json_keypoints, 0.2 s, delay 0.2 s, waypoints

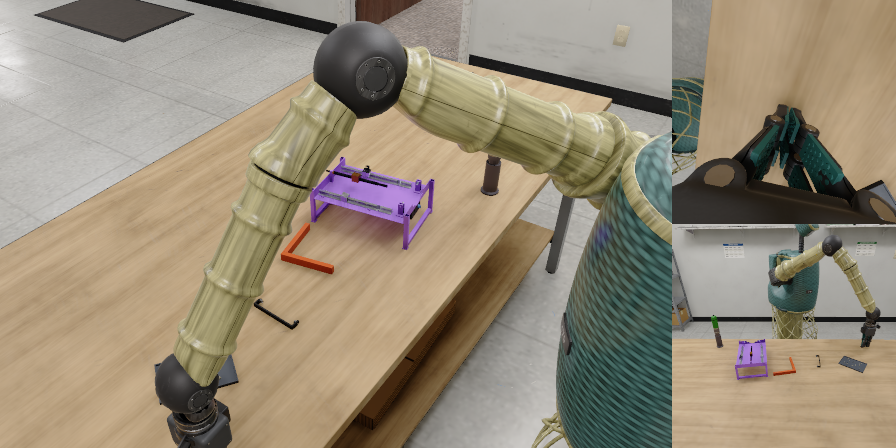R 724 138 27, 0 0 -100, 90 -43 0, 2. Base. Camera 414 646 946, 14 -78 -61, -99 -15 -3
{"arm": {"points": [723.1, 137.8, 147.0, 713.6, 143.0, 26.9, 733.8, 133.3, 27.0]}, "base": [0.0, 0.0, 0.000]}

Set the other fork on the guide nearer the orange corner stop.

{"arm": {"points": [721.4, 125.9, 170.0, 712.9, 129.9, 49.9, 731.1, 121.5, 50.0]}}
